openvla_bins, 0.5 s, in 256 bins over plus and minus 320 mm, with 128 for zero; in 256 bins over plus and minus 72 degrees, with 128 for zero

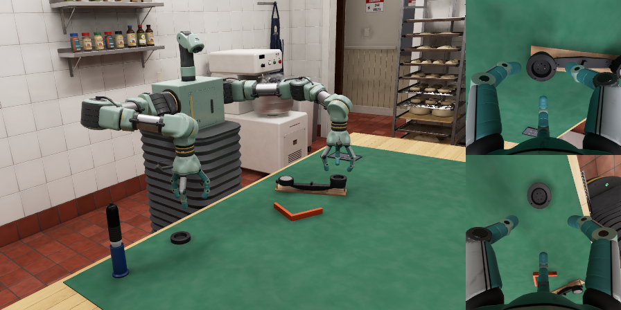R -144 140 1355, 5 95 30, 15 -31 94, 89, tips 0 -53 147, 45 26 147, -45 26 147. L 419 44 1650, 4 96 29, -95 13 -28, 80, tips 0 48 147, 42 -24 147, -41 -24 147. Base. Camera 671, -5 -95 -30

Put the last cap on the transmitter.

117 147 126 128 133 130 180 128 125 128 131 130 128 125 130 128 128 128 128 128 128 128 143 128 128 128 128 128 128 128 128 128 128 128 128
